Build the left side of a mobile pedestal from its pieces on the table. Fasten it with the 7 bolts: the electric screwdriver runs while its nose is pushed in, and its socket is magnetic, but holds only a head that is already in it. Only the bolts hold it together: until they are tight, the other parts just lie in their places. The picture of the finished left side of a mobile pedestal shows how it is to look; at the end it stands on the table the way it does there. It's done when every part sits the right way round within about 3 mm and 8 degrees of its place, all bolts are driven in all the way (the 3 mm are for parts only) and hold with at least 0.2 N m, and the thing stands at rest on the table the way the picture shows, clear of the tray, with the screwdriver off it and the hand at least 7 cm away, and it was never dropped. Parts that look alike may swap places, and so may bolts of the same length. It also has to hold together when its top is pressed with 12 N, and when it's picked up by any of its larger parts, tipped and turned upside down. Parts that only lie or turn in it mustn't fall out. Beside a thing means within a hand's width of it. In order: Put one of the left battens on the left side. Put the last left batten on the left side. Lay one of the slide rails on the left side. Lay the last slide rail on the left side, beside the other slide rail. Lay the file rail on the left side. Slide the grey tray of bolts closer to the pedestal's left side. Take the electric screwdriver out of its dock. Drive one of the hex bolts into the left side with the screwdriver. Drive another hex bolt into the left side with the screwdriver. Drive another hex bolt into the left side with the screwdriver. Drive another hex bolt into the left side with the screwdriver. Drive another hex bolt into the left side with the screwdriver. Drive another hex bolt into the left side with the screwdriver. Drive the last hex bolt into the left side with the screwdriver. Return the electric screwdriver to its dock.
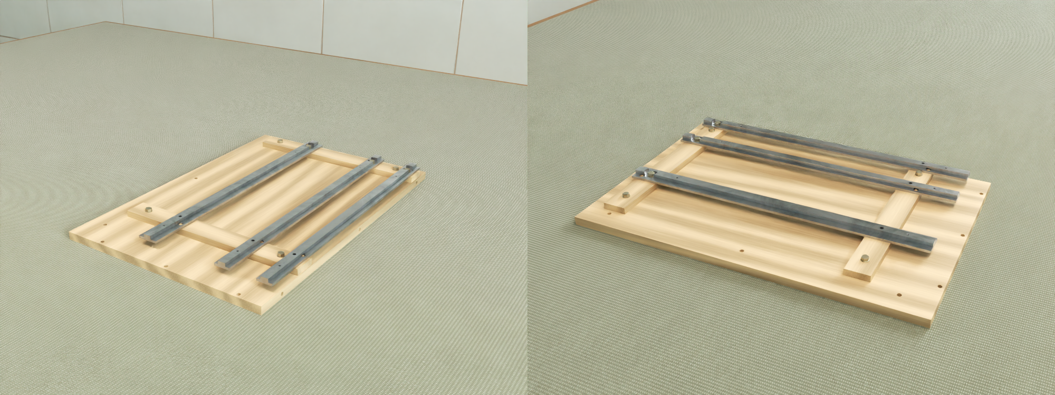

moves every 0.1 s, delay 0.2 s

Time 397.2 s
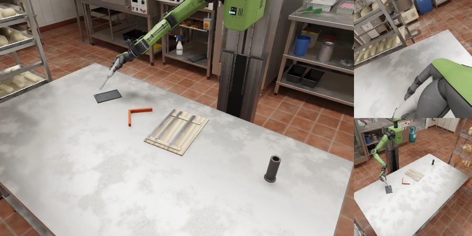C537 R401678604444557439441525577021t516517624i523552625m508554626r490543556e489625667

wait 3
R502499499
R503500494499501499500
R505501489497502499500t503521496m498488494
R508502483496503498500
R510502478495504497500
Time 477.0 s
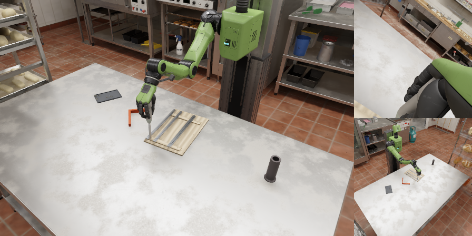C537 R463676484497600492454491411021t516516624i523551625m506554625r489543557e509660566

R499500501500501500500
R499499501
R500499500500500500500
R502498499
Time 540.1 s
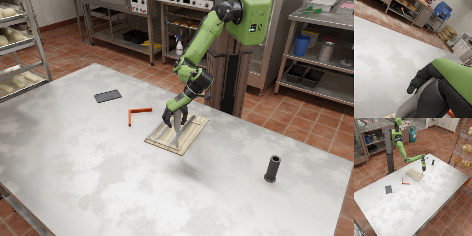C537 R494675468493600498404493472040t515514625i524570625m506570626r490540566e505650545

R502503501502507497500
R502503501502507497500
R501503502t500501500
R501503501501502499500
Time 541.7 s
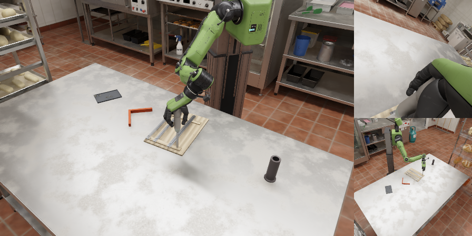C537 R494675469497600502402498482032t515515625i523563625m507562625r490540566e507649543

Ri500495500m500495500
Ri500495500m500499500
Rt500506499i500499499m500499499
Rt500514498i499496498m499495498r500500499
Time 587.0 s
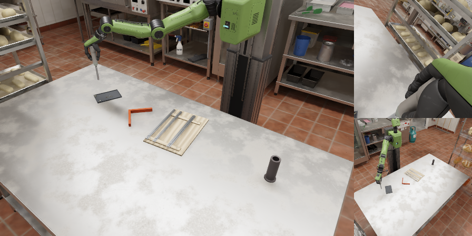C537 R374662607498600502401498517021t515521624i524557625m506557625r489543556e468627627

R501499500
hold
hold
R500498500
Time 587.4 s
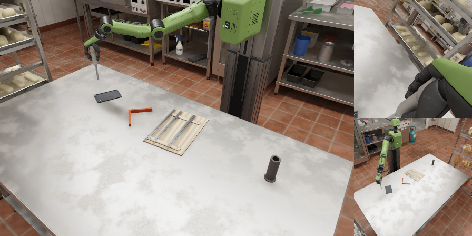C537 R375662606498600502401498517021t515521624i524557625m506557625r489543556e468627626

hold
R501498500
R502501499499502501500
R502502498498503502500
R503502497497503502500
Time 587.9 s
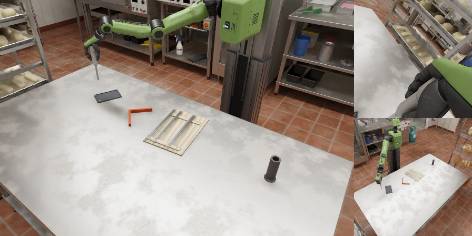C537 R375662606498600502401498517021t515521624i524557625m506557625r489543556e469627627

R503502497497504502500
R505504496497504503500
R506504496496505504500
R508506495494507504500
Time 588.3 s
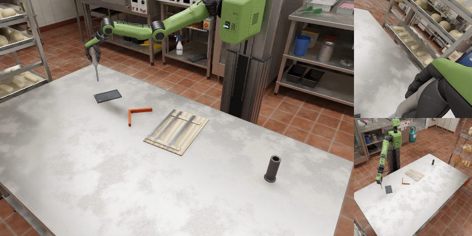C537 R375663605495600498403496522021t515521624i524557625m506557625r489543556e470631628

R509508494492508505500
R512510493490509507500
R515511493488510508500
R516512494487510508500m500491495
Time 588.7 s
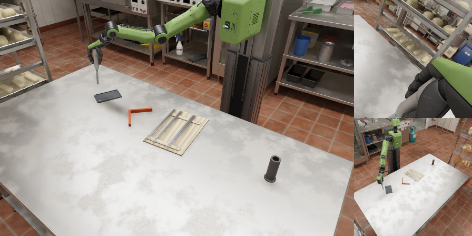C537 R378667603488599490406491533021t515521624i524557625m506557625r489543556e474639632

R517512494486509508500
R518512495485508508500
R519510497485507508500m500491496
R520509499484506508500
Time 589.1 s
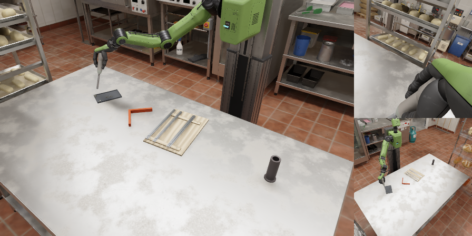C537 R385672600473593474413488548021t515521624i524556625m506557625r489543556e482649641

R520508500483506507500
R520508503483505506500
R520507504483504506500
R520506506483503505500m499491496
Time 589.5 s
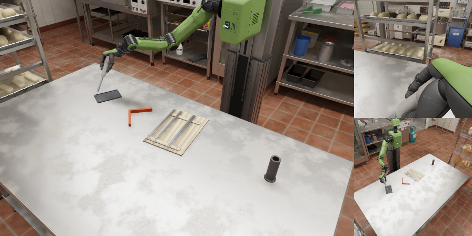C537 R392675599460581457419491558021t515521624i524556625m507558625r489543556e490655653

R519504506483503504500t501520495
R517502506485502502500
R515501504487502501500
R511501504490501500500
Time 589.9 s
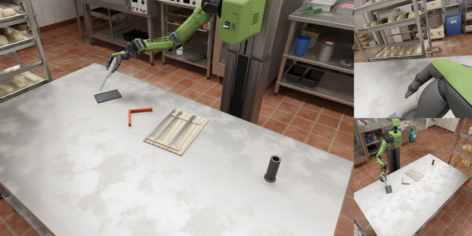C537 R400677602452565441423500563021t515521624i524556625m507558625r489543556e496655666

R508501503493501500500
hold
R502500500499500500500t502520496
hold
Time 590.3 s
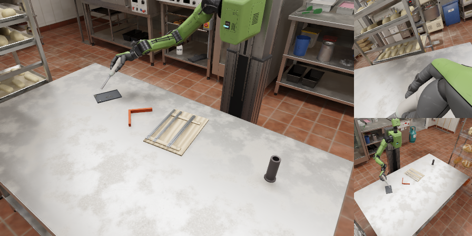C537 R403677603450557435424507564021t515521624i524556625m507558625r489543556e498654671

hold
hold
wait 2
R501502499t502520495
R501509499e500510500
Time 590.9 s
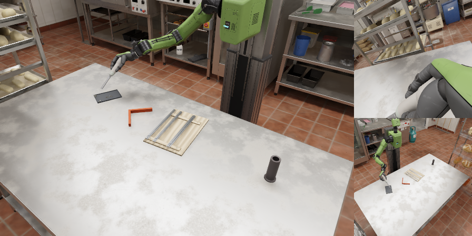C537 R403677603450557434424508564021t515521624i524557625m507558625r489543556e498654671

R501518500e500519500
R501524500e500526501
R500524500e500526500
R501522499e500524500
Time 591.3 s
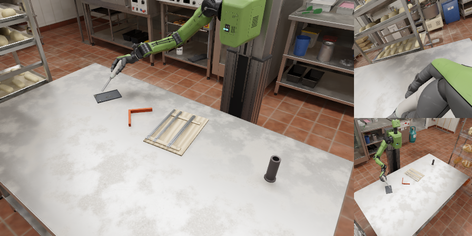C537 R403684603450557434424508564021t515521624i524557625m507558625r489543556e498660671

R501516499e500519500
R501507500
R501501500
hold
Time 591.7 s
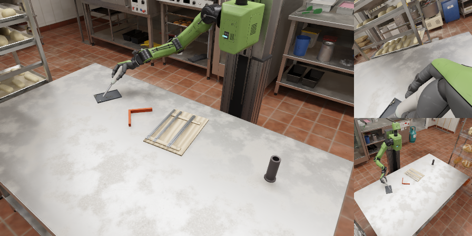C537 R403691603450557434424508564021t515521624i524557625m507558625r489543556e498668671

hold
Ri498492497
hold
hold
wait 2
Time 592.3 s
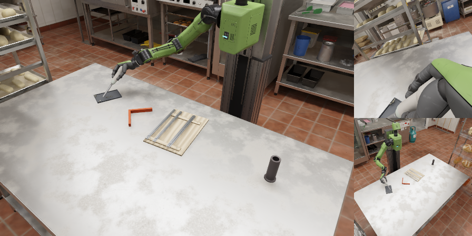C537 R403691603450557434424508564021t515521624i523557625m507558625r489543556e498668671

Rm498490495
hold
Rm499490495
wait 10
Ri499492497
hold
hold
hold
hold
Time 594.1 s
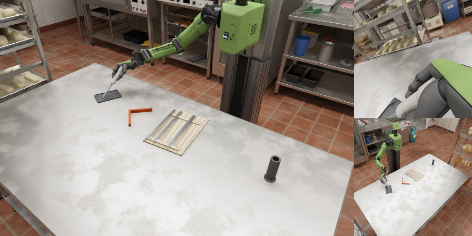C537 R403691603450557434424508564021t515521624i524557625m507558625r489543556e498668671

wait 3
R500501499500499500500
R497504499499498501500
R495506498499496502500
R493507497499495503500
R493507496499496502500
R494507495499498501500
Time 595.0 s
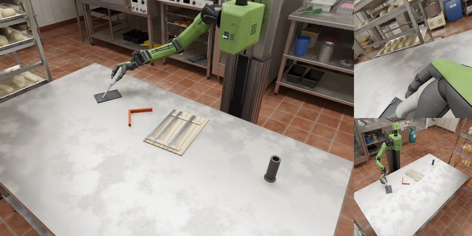C537 R402693602452555432421507561021t515521624i524557625m507558625r489543556e499668670

R496505495
hold
hold
R501500500501500500500t501519495
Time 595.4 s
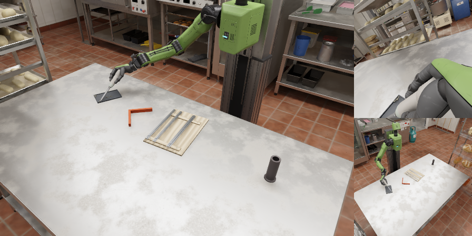C537 R399696600453553430419506559021t516521624i524557625m507557625r489543556e498670667

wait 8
R501501499
R501501498t500519495
hold
hold
R501500499
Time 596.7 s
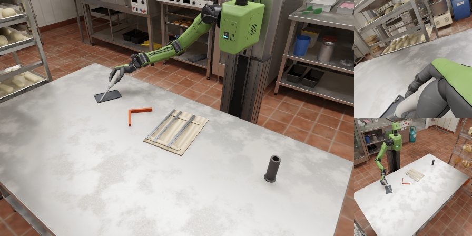C537 R399696600453554430419506558021t516521624i524557625m507557625r489543556e498670667

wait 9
R501500499
R500500498
R499500497
R499500497
R499500497501500500500
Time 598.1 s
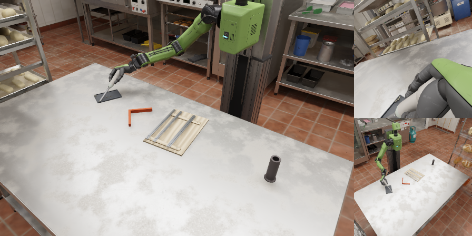C537 R399695599453554430419506558021t516521624i524557625m507557625r489543556e498670666

R499500497
R499500497
R499500497501500500500
R499500497
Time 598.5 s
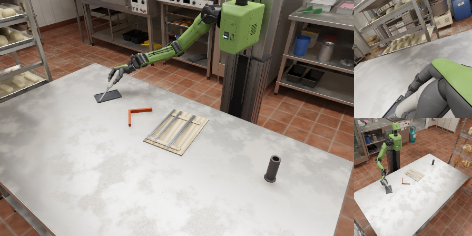C537 R398695599453554430419506558021t516521624i524557625m507557625r489543556e498671665

hold
hold
hold
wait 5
R499500498
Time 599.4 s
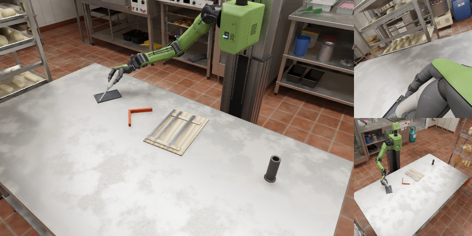C537 R398695598453554430419505558021t515521624i524557625m507557625r489543556e498671664

R499499498
R499498498501499501500
R499497497
R499495497
R499494497500499501500
hold
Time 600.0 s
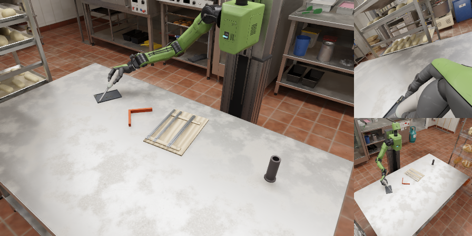C537 R398695598453555430419504558021t515521624i524556625m507557625r489543556e497671664

R500496498500499501500i498493498
hold
R500497499
R502498502
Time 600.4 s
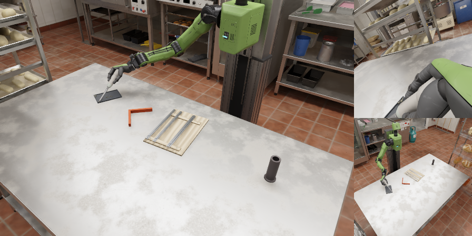C537 R398694598454555431418503557021t514521624i523557625m506558625r489543556e497670664

R504498504i499493497
R505498505t502520496
R505498505
R504500505
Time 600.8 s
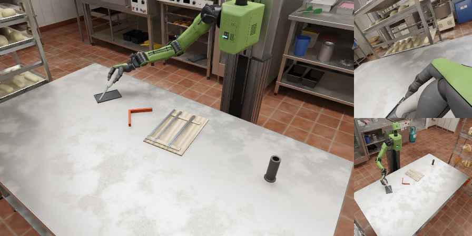C537 R398693599453555430418503557021t515521624i523556625m507557625r489543556e497670667

R504502505
R503501506
R502499507500499501500
R500498507501499501500
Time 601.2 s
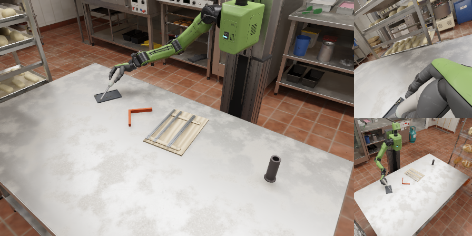C537 R400693601453555430418503557021t515521624i523557625m507557625r489543556e498668670

R500499506
hold
hold
hold
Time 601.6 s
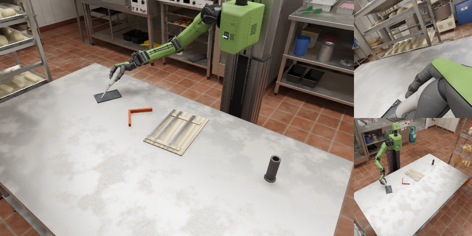C537 R399693604453555430418501557021t515521624i523557625m507557625r489543556e498667672

hold
hold
hold
hold
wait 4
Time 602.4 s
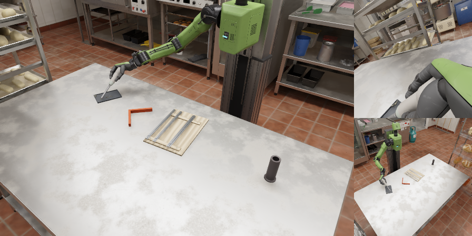C537 R399693604453555430418501557021t515521624i523557625m507557625r489543556e498667672

hold
hold
hold
Rt502520495
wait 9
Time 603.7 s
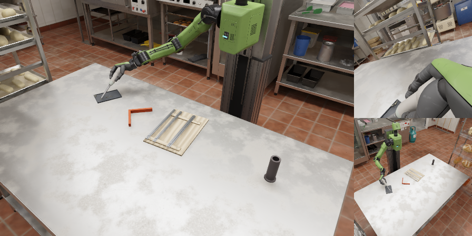C537 R399693604453555430418501557021t515521624i523557625m507557625r489543556e498667672

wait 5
R501497500
R501491500e500493500
R501483500e500484500
R500476500e500476500
R501471500e500472500
R501468500e500469500
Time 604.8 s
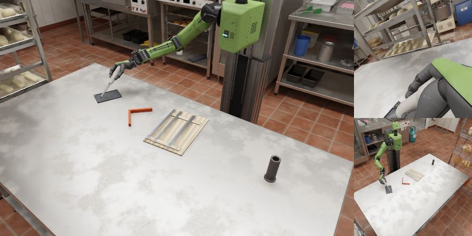C537 R399688604453555430418501557021t515521624i523557625m507557625r489543556e498661672

R501467500e501466499
R500469500e502466498
R500472500e502467497
R500477500500499499500e503471496
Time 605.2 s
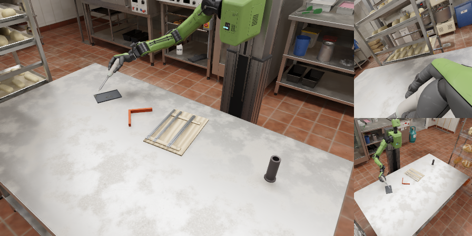C537 R399675604452554431418501557021t515521624i523557625m507557625r489543556e497650673

R501485500e503477496
R501493500
hold
hold
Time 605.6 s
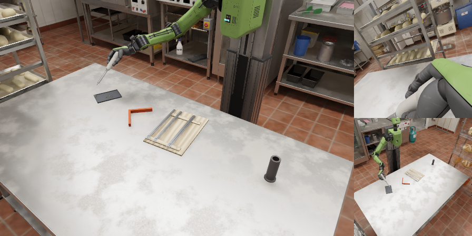C537 R399667604453554430418501557021t515521624i523557625m507557625r489543556e498641673

hold
hold
hold
R501499499500500500500
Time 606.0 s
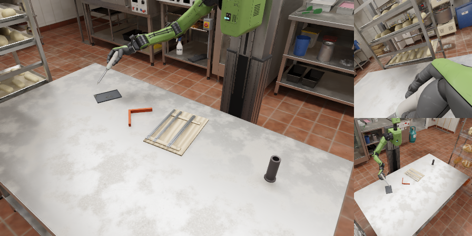C537 R399667604453554430418501557021t515521624i523557625m507557625r489543556e498642673

hold
B500500501
R501499497 B500500507
R502499488500498500500 B500500519
R504499475500496500500 B500500534
R505499464500495501500 B500500547
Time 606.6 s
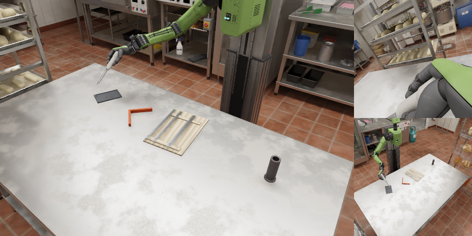C537 R400668601454554430417501555021t515521624i523557625m507558625r489543556e497643669

R507500460500495500500 B500500558
R509499463500495500500 B500500566
R511499470500495500500 B500500572
R510498477500496500500 B500500576
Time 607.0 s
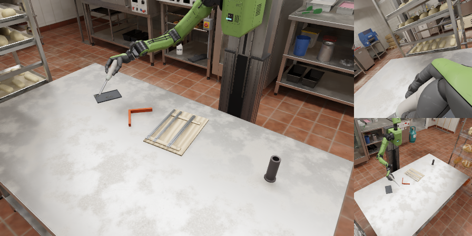C537 R408668560469554422407501537021t515521624i523557625m507557625r489543556e493650641

R509499484500497500500 B500500578
R506499490 B500500577
R503499498 B500500572
R498498506500501500500 B500500565
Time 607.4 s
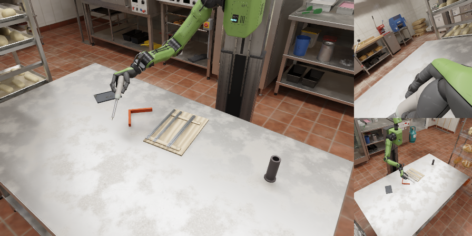C537 R430668513491554416401500510021t515521624i523557625m507557625r489543556e493652613

R492499514500502500500 B500500556
R486500519500503500500 B500500545
R481499523500504500500 B500500532
R477498527500505500500 B500500518
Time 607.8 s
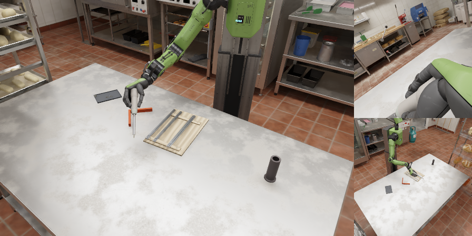C537 R449668489505554416400500494021t515521624i523557625m507557625r489543556e492651601

R475499531500505499500
R476499530500505499500
R482499522500504499500
R491499512
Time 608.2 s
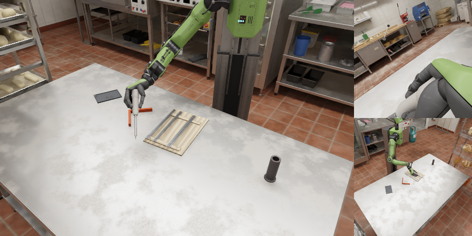C537 R445668493503554416400501496021t515521624i523557625m507557625r489543556e484644608

R497499505
hold
hold
hold
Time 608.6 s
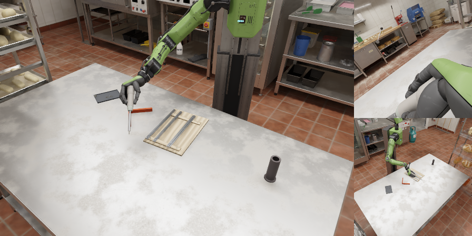C537 R441667498501554416400501499021t515521624i523557625m507557625r489543556e482642611

R501500500
hold
R501499500500500500500t501519495
R500498501
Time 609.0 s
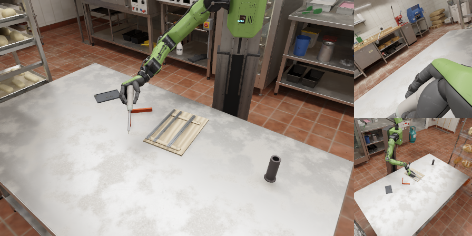C537 R441668498501554416400501499021t515521624i523557625m507557625r489543556e482642611

hold
hold
Rm499491496
hold
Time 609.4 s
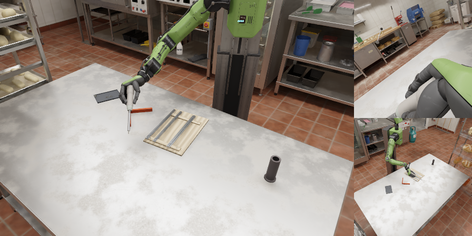C537 R441667498501554416400501499021t515521624i523557625m506557625r489543556e482642611

R504500501501500501500
R507501503503499501500
R510501504505499502500
R512501505506499503500
R516501506508498503500
R520502508510497504500
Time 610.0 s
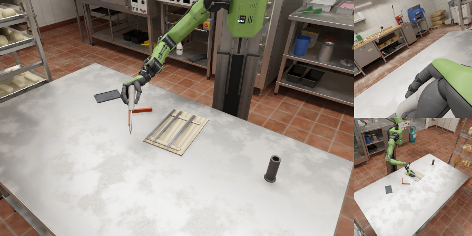C537 R443668500500558419400499499021t515521624i523557625m506557625r489543556e483642612

R526502511513496505500
R531502514515495506500
R534502515516495506500
R533501515517495505500
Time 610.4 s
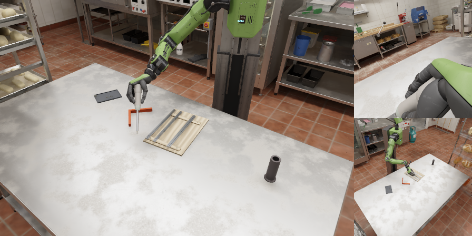C537 R452669504499570429400493494021t515521624i523557625m506557625r489543556e484644614

R532501516517494505500
R530500517517494504500
R529500518517494504500
R529499517517493503500
